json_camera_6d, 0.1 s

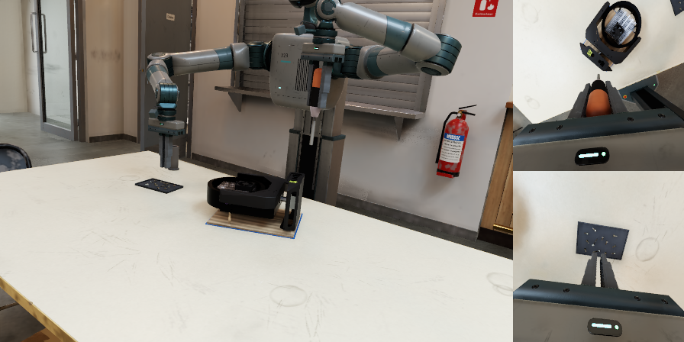R -335 -24 1516, -8 96 26, -88 -19 43, 9. L 175 -198 1204, -8 96 26, -58 -26 77, 35. Base. Camera 475, 8 -96 -26
{"right": {"position": [-0.335, -0.024, 1.516], "rotation": [-0.460, 0.193, -0.867, -0.884, -0.187, 0.427], "gripper": 0.009}, "left": {"position": [0.175, -0.198, 1.204], "rotation": [-0.810, 0.088, -0.580, -0.581, -0.261, 0.771], "gripper": 0.035}, "base": [0.000, 0.000, 0.000]}

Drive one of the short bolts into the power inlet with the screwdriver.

{"right": {"position": [-0.337, -0.024, 1.517], "rotation": [-0.421, 0.202, -0.884, -0.904, -0.179, 0.389], "gripper": 0.009}, "left": {"position": [0.175, -0.200, 1.204], "rotation": [-0.810, 0.088, -0.580, -0.581, -0.261, 0.771], "gripper": 0.025}, "base": [0.000, 0.000, 0.001]}
